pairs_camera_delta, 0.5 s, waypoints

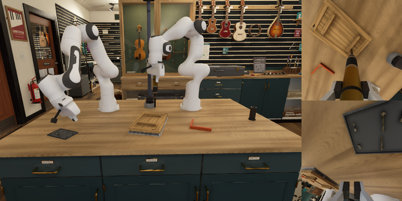R -458 112 1023, 43 81 39, -75 8 65, 7. L 30 -140 1163, 0 97 26, -42 -23 88, 31. Camera 463, -1 -97 -26

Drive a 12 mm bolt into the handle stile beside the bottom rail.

R: position x=-85 y=+37 z=-37 rotation rx=-12.4 ry=-18.9 rz=+16.7 grip=+1 | L: position x=+72 y=+25 z=+36 rotation rx=+0.4 ry=+0.0 rz=-0.4 grip=-31
